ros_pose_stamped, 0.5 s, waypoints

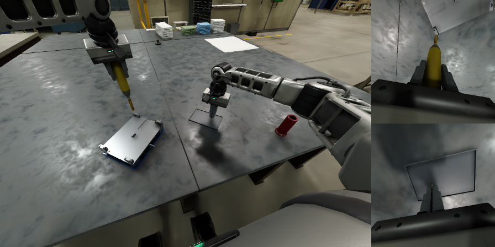R 515 -293 28, -3 3 -100, 70 71 0, 2. L 613 61 239, 30 5 -95, -17 99 0, 34. Base. Head -18 47. Camera 116 -25 459, 65 -21 -73, -31 -95 0
right_pose: {position: {x: 0.5154, y: -0.2934, z: 0.0281}, orientation: {x: -0.378, y: -0.926, z: -0.007, w: 0.021}}
right_gripper: {position: 0.0017}
left_pose: {position: {x: 0.6135, y: 0.0611, z: 0.2390}, orientation: {x: -0.086, y: 0.985, z: 0.013, w: 0.152}}
left_gripper: {position: 0.0336}
base: {forward: 0.0000, left: 0.0000, turn_left: 0.000}
head: {pan: -0.317, tilt: 0.818}

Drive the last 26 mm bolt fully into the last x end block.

right_pose: {position: {x: 0.4866, y: -0.2208, z: 0.0581}, orientation: {x: -0.494, y: -0.844, z: -0.107, w: 0.180}}
right_gripper: {position: 0.0000}
left_pose: {position: {x: 0.6135, y: 0.0611, z: 0.2290}, orientation: {x: -0.086, y: 0.984, z: 0.012, w: 0.153}}
left_gripper: {position: 0.0000}
base: {forward: 0.0000, left: 0.0000, turn_left: -0.001}
head: {pan: -0.316, tilt: 0.818}
